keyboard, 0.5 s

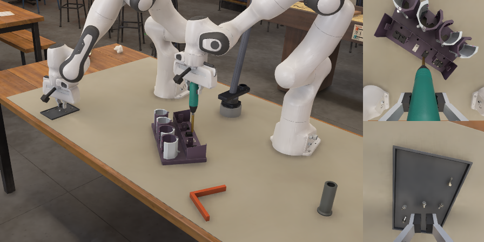R -516 860 1773, 0 100 0, -85 0 52, 7. L 75 662 1548, 0 100 0, -72 0 70, 36. Camera 888, 2 46 89, 100 -4 0

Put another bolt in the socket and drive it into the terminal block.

R> a1 f9 L> d1 f6 x10
